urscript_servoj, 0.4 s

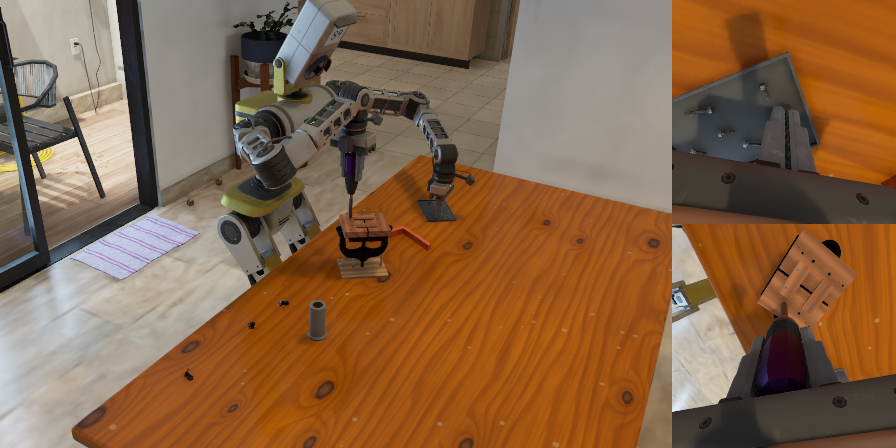R joints 99 46 -68 122 -69 110 -5, 326 -159 285, 0 1 -100, 100 -6 0, 32. L joints 72 56 -90 103 -103 78 52, 427 263 15, 0 -1 -100, 7 -100 1, 2. Torso joints 350. Base. Camera 1086 -1568 993, -44 77 -47, 86 51 3
servoj([1.7283, 0.7981, -1.1827, 2.1276, -1.1961, 1.9231, -0.0943]) # right
rq_move(180) # right
servoj([1.2561, 0.9821, -1.5649, 1.7893, -1.7981, 1.3555, 0.9004]) # left
rq_move(251) # left
set_torso([0.350])
set_base([0.000, 0.000, 0.0000])

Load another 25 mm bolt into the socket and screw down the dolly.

servoj([1.7312, 0.7913, -1.1806, 2.1200, -1.1931, 1.9282, -0.0937]) # right
rq_move(204) # right
servoj([1.2534, 0.9827, -1.5671, 1.7879, -1.8004, 1.3536, 0.8996]) # left
rq_move(255) # left
set_base([0.000, 0.000, 0.0004])
